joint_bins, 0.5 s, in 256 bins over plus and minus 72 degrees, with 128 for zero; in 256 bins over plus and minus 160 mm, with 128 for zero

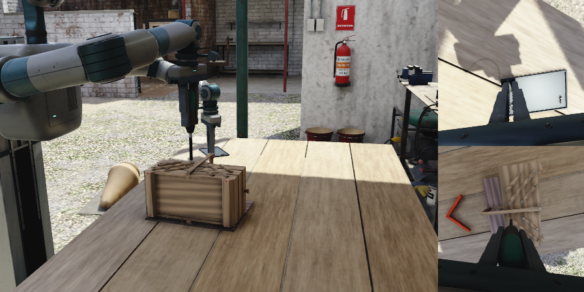R joints 100 21 -85 100 -79 97 -80, 569 -37 1048, 0 0 -100, -34 -94 0, 32. L joints 74 80 -92 104 -98 73 60, 479 550 787, 0 1 -100, -56 83 1, 7. Torso joints 667. Base. Camera 962 -1292 1329, -23 94 -26, 97 23 -2

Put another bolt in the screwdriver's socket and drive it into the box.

128 128 128 128 128 128 128 45 128 128 128 128 128 128 128 17 128 128 128 128
